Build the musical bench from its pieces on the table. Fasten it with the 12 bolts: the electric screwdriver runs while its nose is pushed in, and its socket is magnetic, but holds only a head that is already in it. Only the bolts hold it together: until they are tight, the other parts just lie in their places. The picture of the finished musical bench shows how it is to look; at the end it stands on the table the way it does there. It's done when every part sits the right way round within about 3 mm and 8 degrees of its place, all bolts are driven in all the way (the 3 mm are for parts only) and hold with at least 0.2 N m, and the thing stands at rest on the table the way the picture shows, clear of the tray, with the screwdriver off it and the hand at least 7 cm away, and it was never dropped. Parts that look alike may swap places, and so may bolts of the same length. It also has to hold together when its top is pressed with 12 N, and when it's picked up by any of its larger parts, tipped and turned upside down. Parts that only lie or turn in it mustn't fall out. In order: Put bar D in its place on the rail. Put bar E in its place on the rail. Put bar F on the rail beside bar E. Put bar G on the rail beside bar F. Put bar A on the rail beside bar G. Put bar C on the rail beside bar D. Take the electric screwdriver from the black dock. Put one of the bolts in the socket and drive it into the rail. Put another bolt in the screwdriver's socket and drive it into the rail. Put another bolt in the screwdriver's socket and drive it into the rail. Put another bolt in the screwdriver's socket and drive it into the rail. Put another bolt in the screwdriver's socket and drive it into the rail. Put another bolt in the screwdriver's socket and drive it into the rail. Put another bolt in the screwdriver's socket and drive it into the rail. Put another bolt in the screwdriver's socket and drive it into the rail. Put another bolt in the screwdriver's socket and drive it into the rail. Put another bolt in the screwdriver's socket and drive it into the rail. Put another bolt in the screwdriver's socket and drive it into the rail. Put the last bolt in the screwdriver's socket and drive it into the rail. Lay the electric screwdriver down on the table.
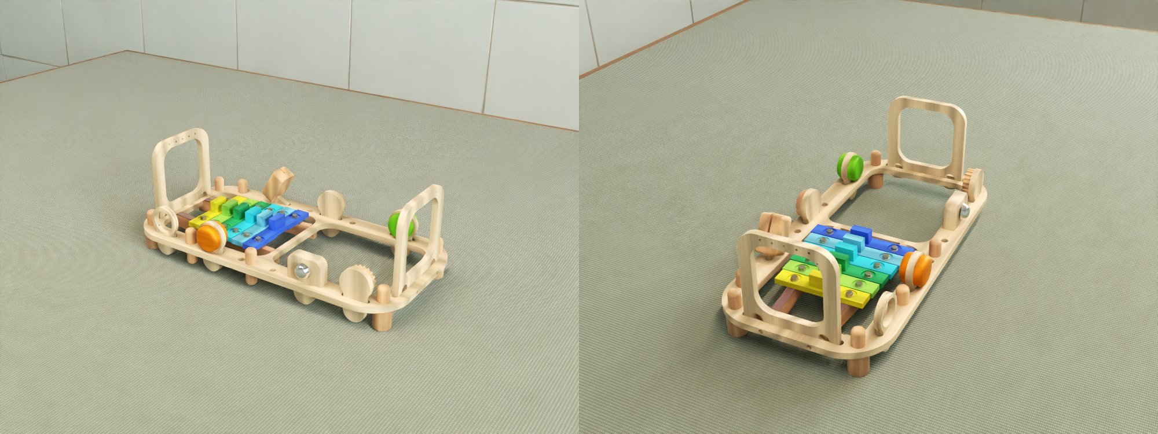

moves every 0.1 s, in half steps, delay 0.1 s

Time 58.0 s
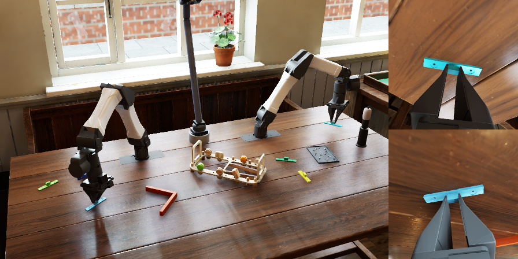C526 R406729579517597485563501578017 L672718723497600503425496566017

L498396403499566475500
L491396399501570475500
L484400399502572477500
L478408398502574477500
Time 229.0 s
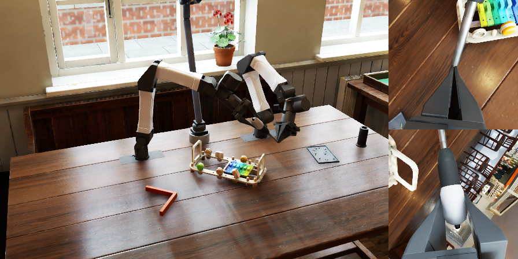C526 R567675636573543448561424523034 L589710647472575440427525564002

L502512506501502504500
R516448500499502480500 L504512507501500504500
R514444498
hold
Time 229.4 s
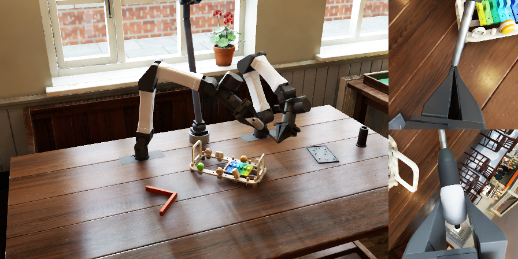C526 R567676636573544448562425523034 L589711648470574439428524565002

hold
hold
hold
hold
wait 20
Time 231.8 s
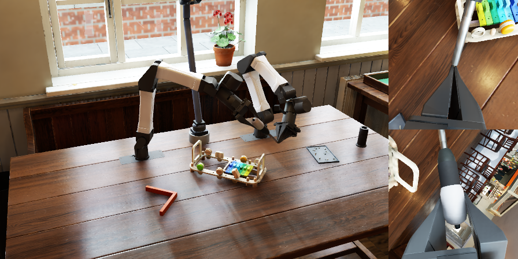C526 R567676636573544448562424523034 L589711648470574439428524565002

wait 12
L501506504502500499514
R516442498 L499500502502500499509
R516442500 L498496501500500500500
hold
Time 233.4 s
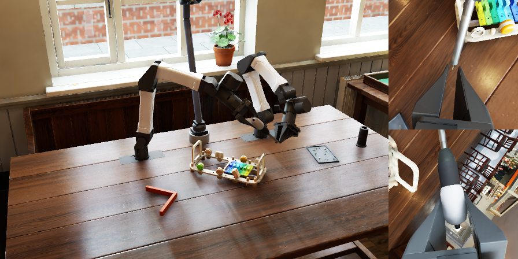C526 R567676636573544448562425523034 L589711648470574440428524565011

L502494499
L502492501
L505490503
L509486510
R515440496 L516484519498504499500
